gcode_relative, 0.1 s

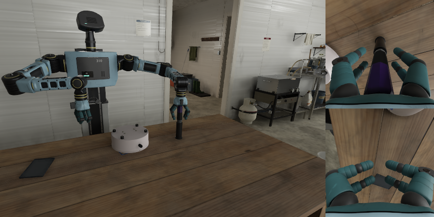R 411 -106 926, 0 0 -100, 98 20 0, 20, tips 19 -19 109, 19 18 109, -19 18 109, -19 -18 109. L 463 452 905, 1 -1 -100, 32 95 -1, 58, tips 18 37 131, 19 -37 132, -19 -36 131, -19 37 131. Base. Camera 1443 -146 1320, -86 42 -30, 43 90 2

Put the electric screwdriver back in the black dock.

T1 G91 G1 X0.2 Y-3.2 Z1.9 A0.0 B0.0 C0.0 S32.4
T1 M100 (thumb) 0.0 -1.6 0.0
T1 M100 (index) 0.0 1.4 0.0
T1 M100 (middle) 0.0 1.4 0.0
T1 M100 (ring) 0.0 -1.4 0.0
T2 G91 G1 X-0.2 Y0.2 Z15.3 A0.0 B0.0 C0.0 S58.2
